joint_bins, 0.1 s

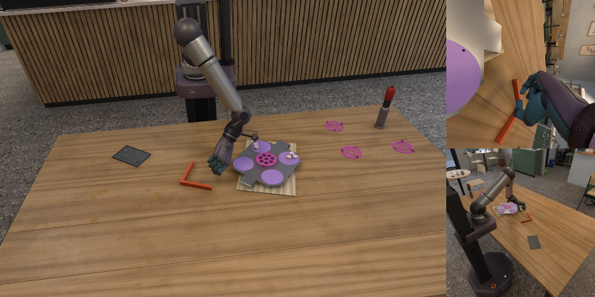R joints 4 57 31 102 80 -63 -98, 549 26 58, -14 -63 -77, 99 -7 -12, 5, tips 18 32 107, 18 62 108, 7 43 74, -10 40 66, -22 39 59. Torso joints 680. Base. Camera 1452 13 877, -78 5 -62, 10 99 -4

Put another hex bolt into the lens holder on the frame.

142 124 127 134 122 142 129 13 128 129 128 128 128 128 128 128 128 128 128 128 128 128 128 128 128 128 128
